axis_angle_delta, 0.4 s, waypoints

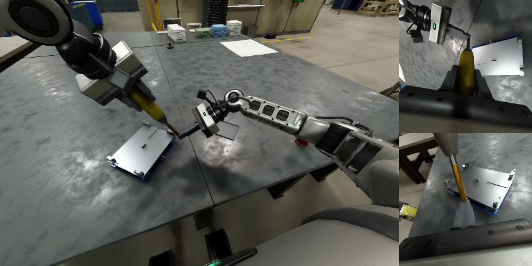R 444 -67 104, -1 88 -47, 100 1 0, 0. L 443 15 260, 31 -35 -88, -18 89 -42, 34. Base. Head -18 47. Camera 116 -25 461, 65 -21 -73, -31 -95 0

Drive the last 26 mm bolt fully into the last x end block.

right position: -0.1 0.1 0.0; gripper: 1.4
left position: 0.0 -0.1 0.0; rotation: -0.95 -0.27 -0.14 0.2; gripper: 0.0
base: 0.0 0.0 0.0
head: 0.1 0.0
